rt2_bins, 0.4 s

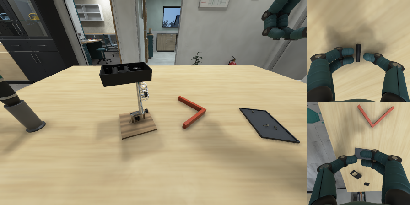R 424 -254 257, -1 -2 -100, 100 -1 -1, 6, tips 0 -12 129, 12 11 131, -12 11 131. L 446 601 4, 0 0 -100, 63 78 0, 19, tips 0 19 130, 12 -18 131, -12 -18 131. Base. Head 0 35. Camera 195 0 272, 82 0 -57, 0 -100 0

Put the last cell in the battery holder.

0 128 128 128 128 128 128 243 128 128 128 128 128 128 128 128 128 128 128 128 128 128 128 245 128 122 127 128 135 127 128 135 127 128 128 128 128 128
